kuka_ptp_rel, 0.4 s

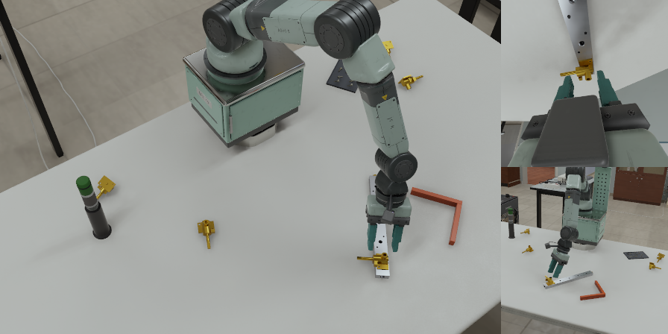R joints -9 57 2 97 -64 21 -71, 563 9 71, 31 -25 -92, 63 78 1, 47. Camera 962 -648 1276, -50 35 -79, 57 82 0

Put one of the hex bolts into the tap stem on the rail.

PTP_REL {A1 -3.26, A2 -3.57, A3 -0.69, A4 3.98, A5 2.02, A6 2.14, A7 5.04}
GRIP(84.6)
